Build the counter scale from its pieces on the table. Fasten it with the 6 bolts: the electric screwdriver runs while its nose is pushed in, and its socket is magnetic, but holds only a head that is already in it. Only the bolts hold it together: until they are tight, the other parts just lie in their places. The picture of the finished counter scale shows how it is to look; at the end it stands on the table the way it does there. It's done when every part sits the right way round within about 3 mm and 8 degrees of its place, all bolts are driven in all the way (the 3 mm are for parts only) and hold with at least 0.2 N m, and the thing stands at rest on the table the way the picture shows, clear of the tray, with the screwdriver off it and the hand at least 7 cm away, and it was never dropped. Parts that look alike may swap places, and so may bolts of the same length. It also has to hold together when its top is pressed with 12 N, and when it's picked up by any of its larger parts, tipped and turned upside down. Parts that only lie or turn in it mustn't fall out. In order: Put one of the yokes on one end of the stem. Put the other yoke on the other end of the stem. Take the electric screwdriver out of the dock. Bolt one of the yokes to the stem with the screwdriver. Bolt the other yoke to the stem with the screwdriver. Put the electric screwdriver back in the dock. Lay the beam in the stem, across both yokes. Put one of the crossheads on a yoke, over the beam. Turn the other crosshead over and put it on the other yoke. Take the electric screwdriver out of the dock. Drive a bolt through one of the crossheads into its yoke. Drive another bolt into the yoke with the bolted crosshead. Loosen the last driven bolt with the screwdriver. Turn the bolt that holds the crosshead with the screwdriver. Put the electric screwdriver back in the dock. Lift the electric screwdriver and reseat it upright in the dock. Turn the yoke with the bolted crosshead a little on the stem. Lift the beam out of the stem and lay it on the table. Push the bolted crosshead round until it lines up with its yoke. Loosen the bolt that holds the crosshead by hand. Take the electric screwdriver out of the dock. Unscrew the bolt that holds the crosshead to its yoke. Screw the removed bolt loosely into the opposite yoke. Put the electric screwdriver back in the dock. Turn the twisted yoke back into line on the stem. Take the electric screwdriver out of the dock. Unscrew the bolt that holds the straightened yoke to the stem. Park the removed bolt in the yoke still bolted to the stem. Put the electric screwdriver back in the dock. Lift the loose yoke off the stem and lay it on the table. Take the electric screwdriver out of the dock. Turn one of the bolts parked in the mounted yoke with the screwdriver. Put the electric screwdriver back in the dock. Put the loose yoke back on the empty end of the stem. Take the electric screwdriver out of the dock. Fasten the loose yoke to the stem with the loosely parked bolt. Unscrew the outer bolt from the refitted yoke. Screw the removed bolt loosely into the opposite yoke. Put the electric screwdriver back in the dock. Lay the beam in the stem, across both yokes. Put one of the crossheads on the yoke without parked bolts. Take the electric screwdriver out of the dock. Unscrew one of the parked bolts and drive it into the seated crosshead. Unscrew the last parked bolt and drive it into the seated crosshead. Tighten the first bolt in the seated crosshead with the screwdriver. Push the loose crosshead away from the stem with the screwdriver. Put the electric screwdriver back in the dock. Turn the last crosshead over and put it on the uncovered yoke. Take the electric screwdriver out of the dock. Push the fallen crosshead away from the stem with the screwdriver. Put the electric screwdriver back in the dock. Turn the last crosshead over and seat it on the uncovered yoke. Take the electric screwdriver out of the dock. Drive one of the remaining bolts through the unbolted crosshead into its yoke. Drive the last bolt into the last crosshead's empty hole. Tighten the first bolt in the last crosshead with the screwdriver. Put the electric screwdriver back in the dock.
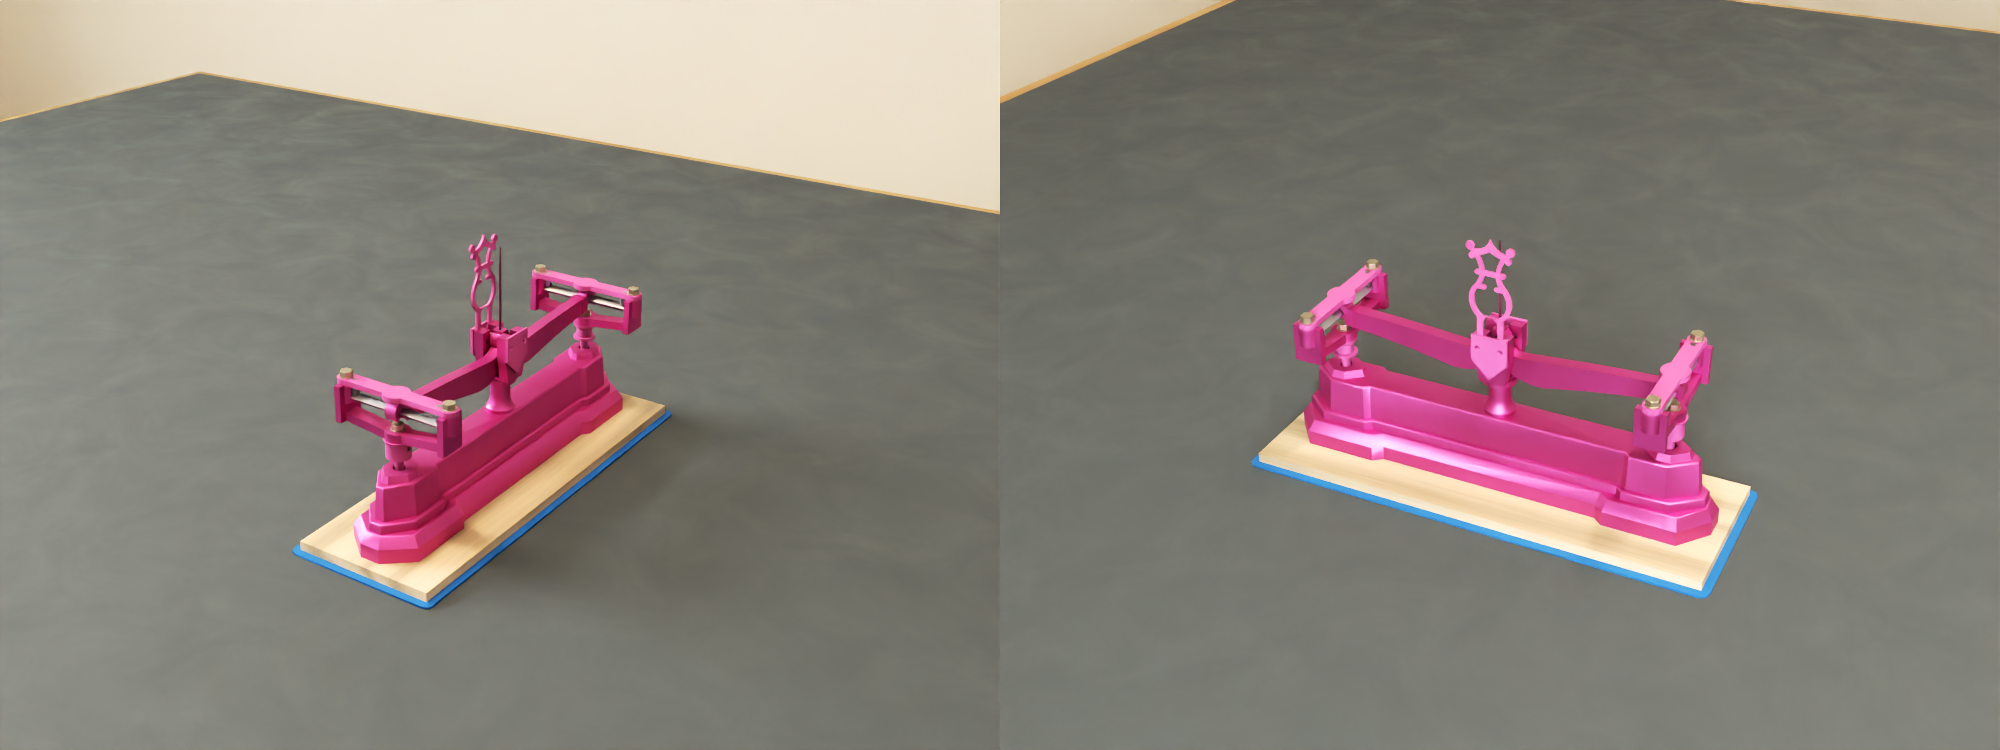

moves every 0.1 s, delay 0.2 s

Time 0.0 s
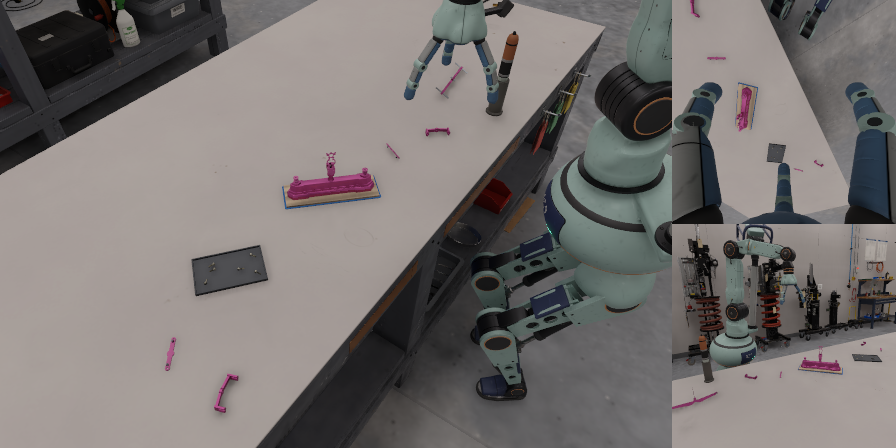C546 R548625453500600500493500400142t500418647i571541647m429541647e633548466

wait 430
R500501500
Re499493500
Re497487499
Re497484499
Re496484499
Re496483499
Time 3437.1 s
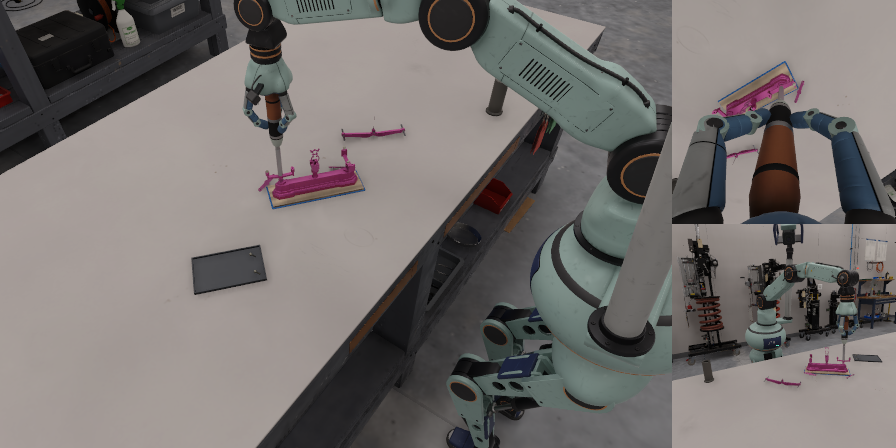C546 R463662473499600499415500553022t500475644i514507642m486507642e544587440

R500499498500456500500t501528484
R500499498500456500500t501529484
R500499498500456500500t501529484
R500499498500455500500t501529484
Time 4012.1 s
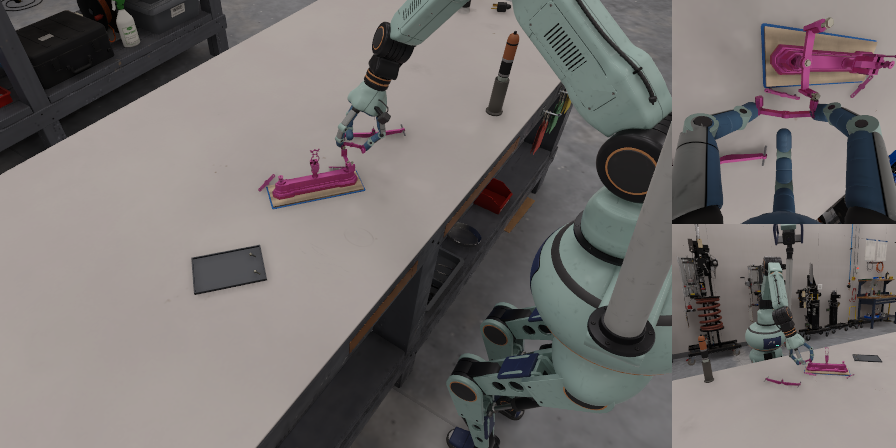C546 R506695502465592485407468520042t500461646i532522646m492505640e568576464

Rt499517495i487478493
Rt499517495
Rt499517495
Rt499517495
Rt499517495
Rt499517495
Rt499517495
Rt499517495
Rt499517495
Rt499517495
Rt499517495
Rt499517495
Rt499517495
Rt499517495
Rt499517495
Rt499517495
Rt499517495
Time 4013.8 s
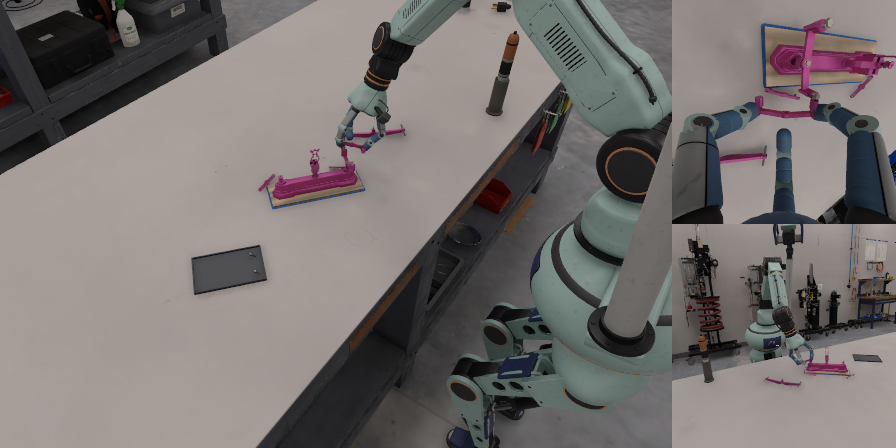C546 R506695502465592485407468520042t500461646i532522646m492505640e568576464

Rt499517495
Rt499517495
Rt499517495
Rt499517495
Rt499517495
Rt499517495
Rt499517495
Rt499517495
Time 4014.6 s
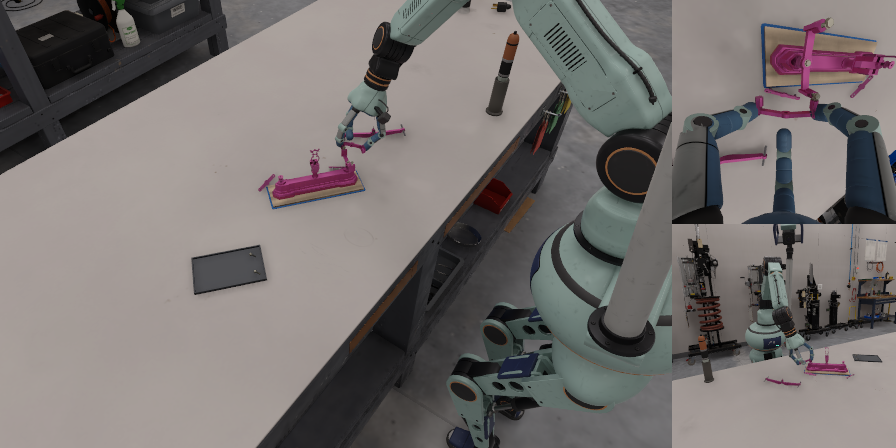C546 R506695502465592485407468520042t500461646i532522646m492505640e568576464

Rt499517495
Rt499517495
Rt499517495
Rt499517495
Rt499517495
Rt499517495
Rt499517495
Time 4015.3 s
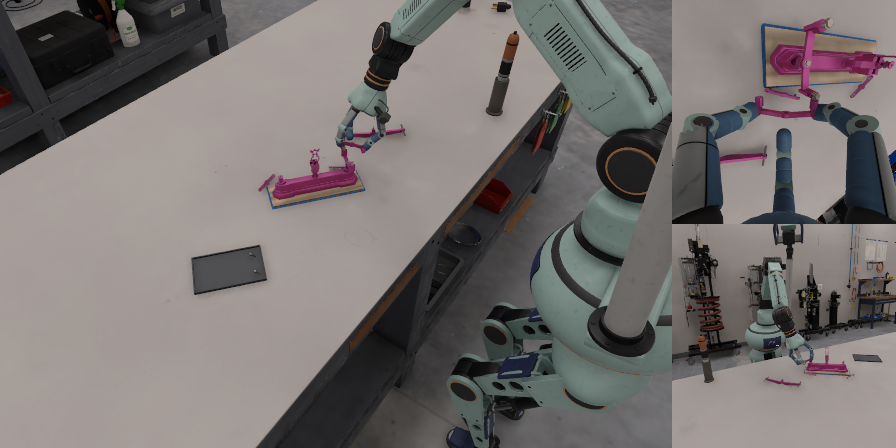C546 R506695502465592485407468520042t500461646i532522646m492505640e568576464

Rt499517495
Rt499517495
Rt499517495
Rt499517495
Rt499517495
Rt499517495
Rt499517495
Rt499517495
Rt499517495
Rt499517495
Rt499517495
Rt499517495
Rt499517495
Rt499517495
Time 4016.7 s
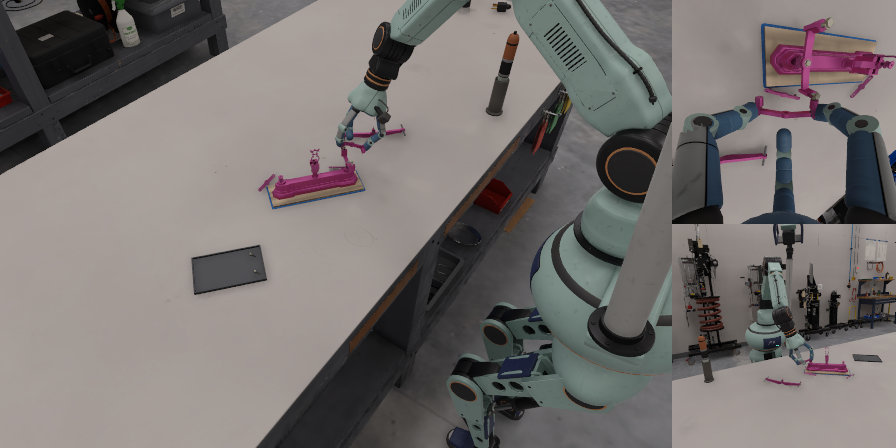C546 R506695502465592485407468520042t500461646i532522646m492505640e568576464

Rt499517495
Rt499517495
Rt499517495
Rt499517495
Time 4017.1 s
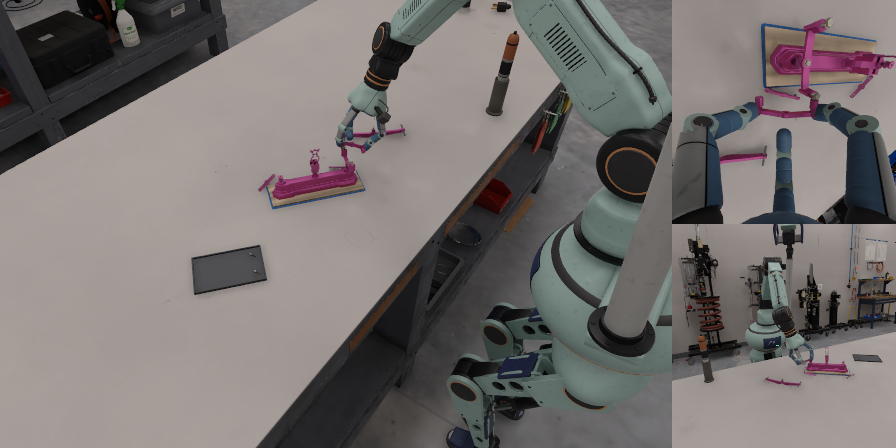C546 R506695502465592485407468520042t500461646i532522646m492505640e568576464

Rt499517495
Rt499517495
Rt499517495
Rt499517495
Rt499517495
Rt499517495i486478493
Rt499517495
Rt499517495
Rt499517495
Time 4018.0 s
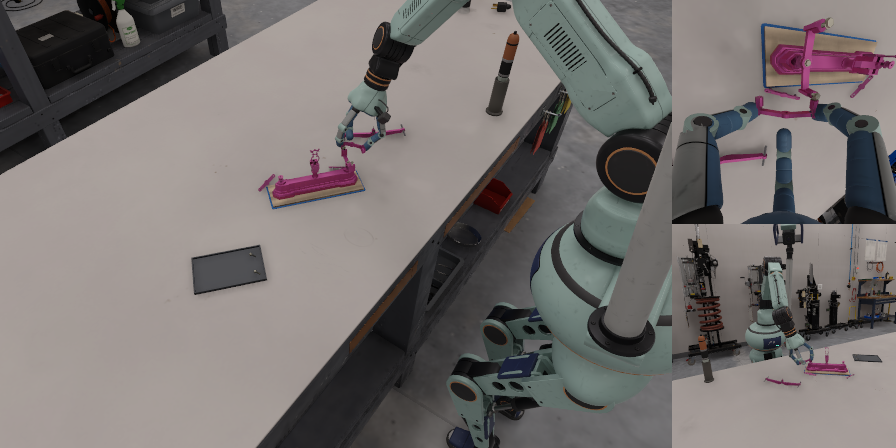C546 R506695502465592485407468520042t500461646i532522646m492505640e568576464

Rt499517495
Rt499517495
Rt499517495
Rt499517495
Rt499517495
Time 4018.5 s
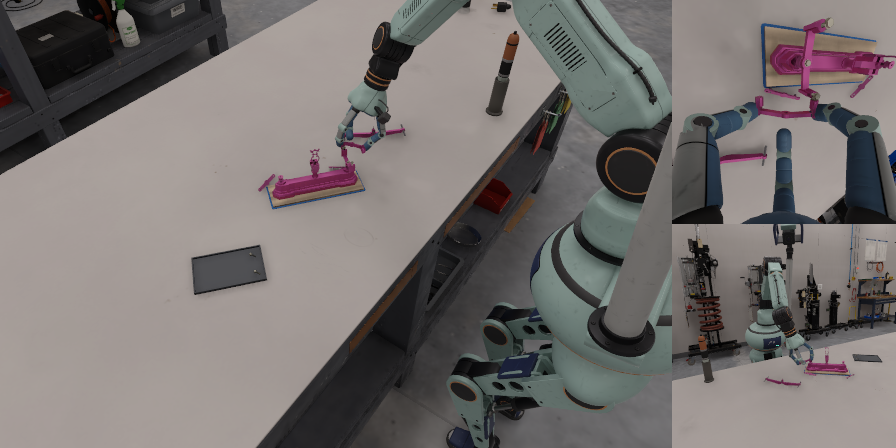C546 R506695502465592485407468520042t500461646i532522646m492505640e568576464

Rt499517495
Rt499517495
Rt499517495
Rt499517495
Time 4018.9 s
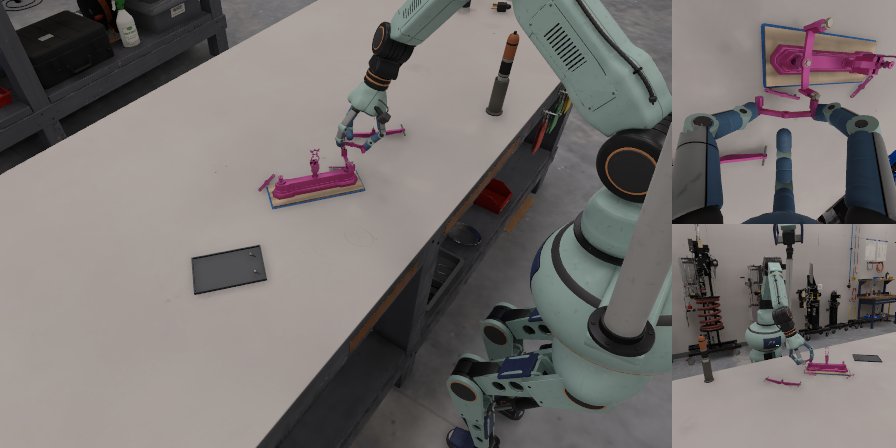C546 R506695502465592485407468520042t500461646i532522646m492505640e568576464

Rt499517495
Rt499517495
Rt499516495
Rt499516495
hold
Rt499517496
Rt499517496
Rt499517496
Rt499517495
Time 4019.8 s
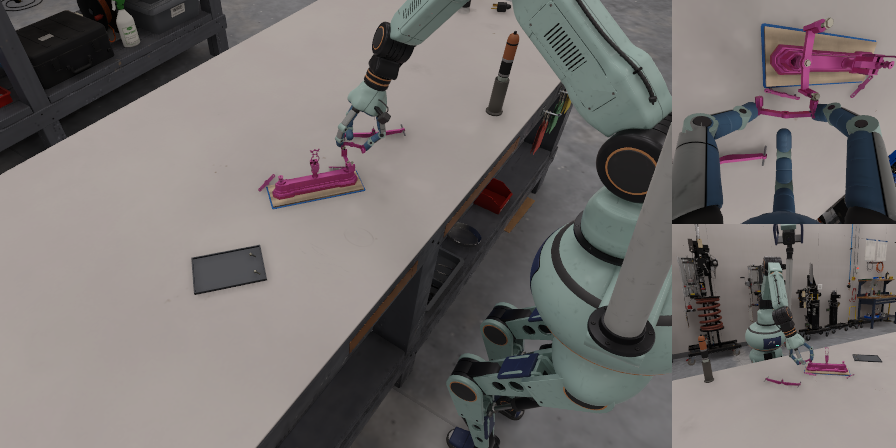C546 R506695502465592485407468520042t500461646i532522646m492505640e568576464

Rt499517495
Rt499517495
Rt499517495
Rt499517495
Rt499517495
Rt499517495
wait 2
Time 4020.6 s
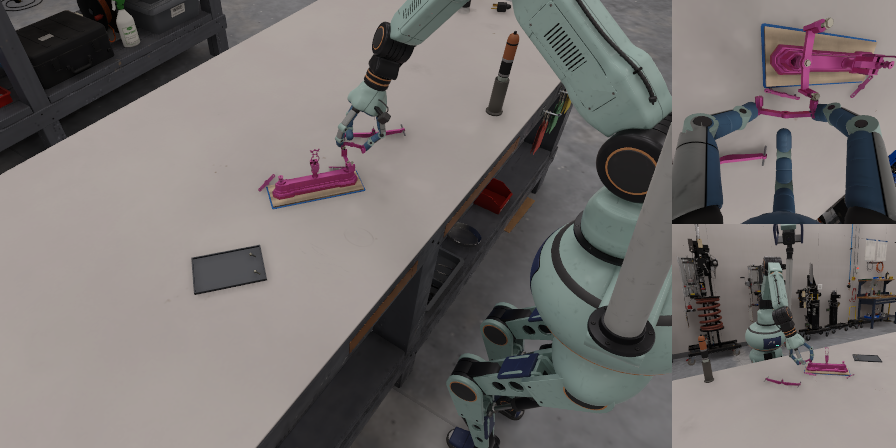C546 R506695502465592485407468520042t500461646i532522646m492505640e568576464

hold
hold
hold
hold
hold
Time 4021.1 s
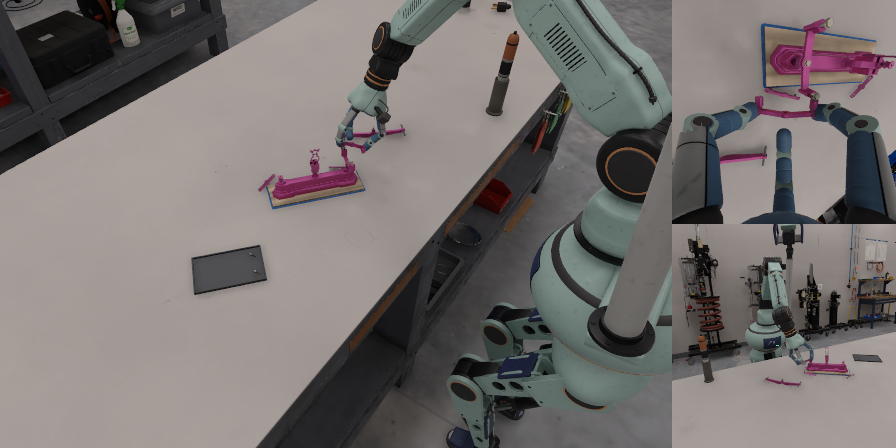C546 R506695502465592485407468520042t500461646i532522646m492505640e568576464

hold
Ri487478493
hold
hold
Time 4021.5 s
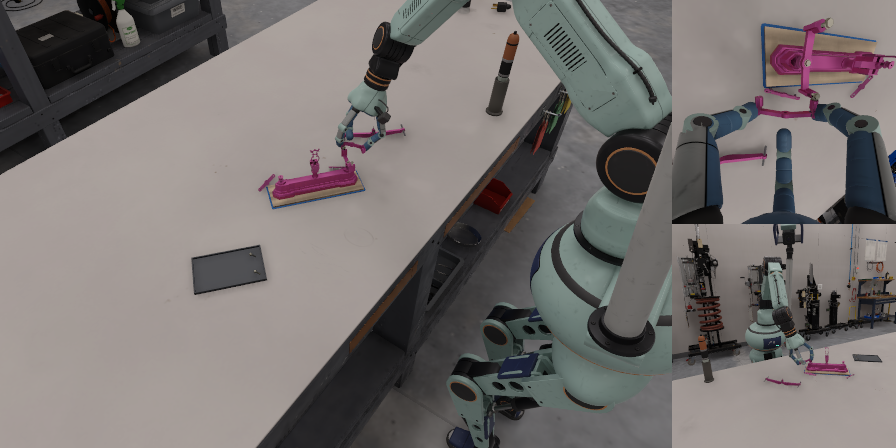C546 R506695502465592485407468520042t500461646i532522646m492505640e568576464

hold
hold
hold
hold
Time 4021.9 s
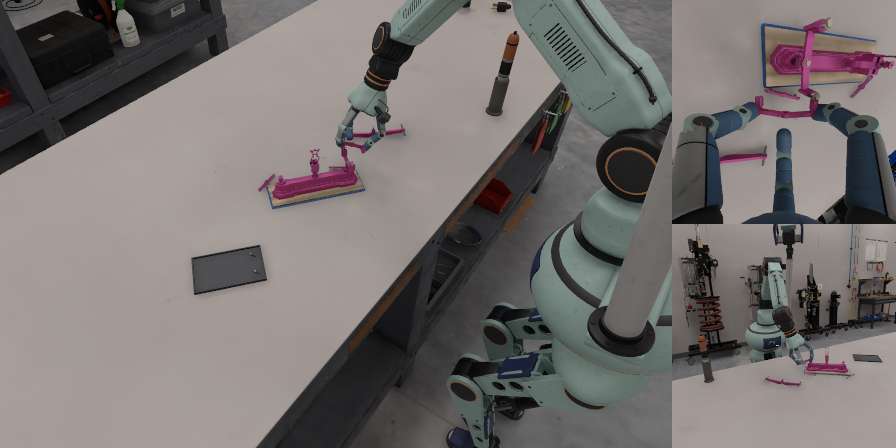C546 R506695502465592485407468520042t500461646i532522646m492505640e568576464

hold
hold
hold
hold
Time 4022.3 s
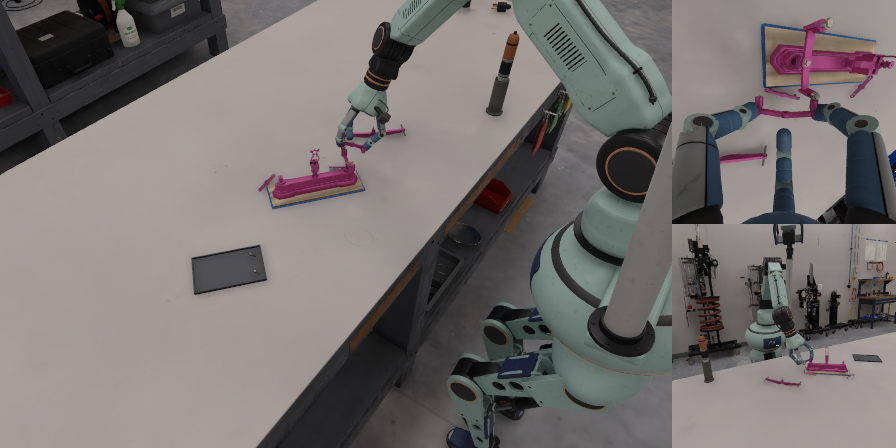C546 R506695502465592485407468520042t500461646i532522646m492505640e568576464

hold
hold
hold
hold
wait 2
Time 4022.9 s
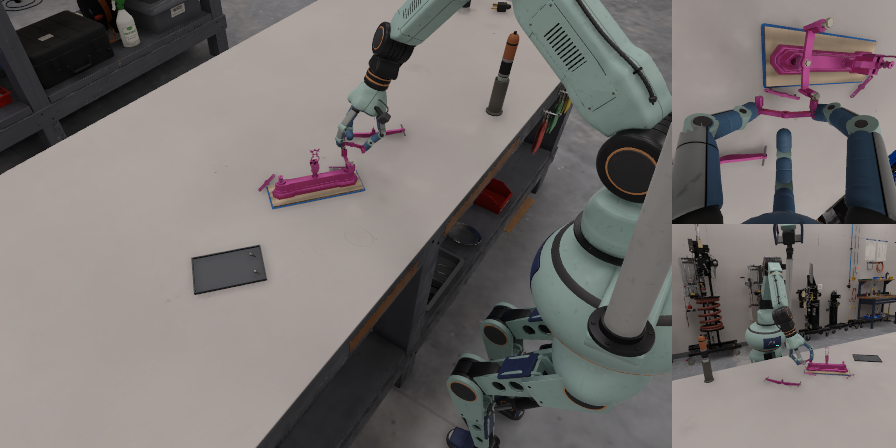C546 R506695502465592485407468520042t500461646i532522646m492505640e568576464

Rt499517496
Rt499517496
Rt499517495
Rt499517495
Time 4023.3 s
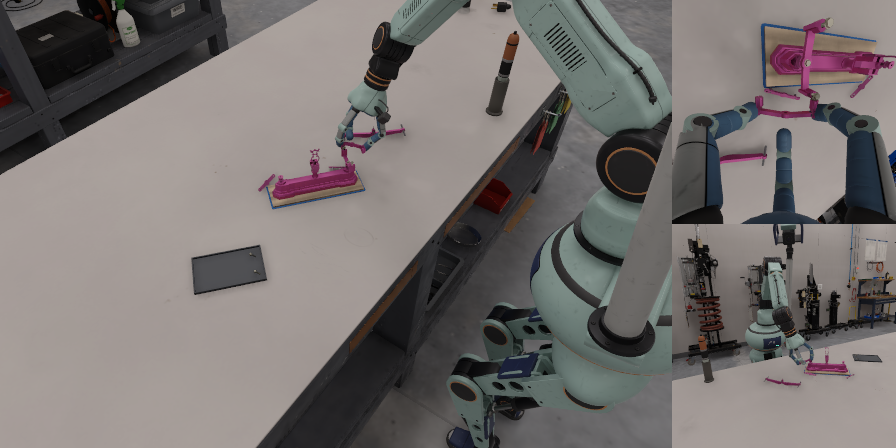C546 R506695502465592485407468520042t500461646i532522646m492505640e568576464

Rt499517495
Rt499517495
Rt499517495
Rt499517495
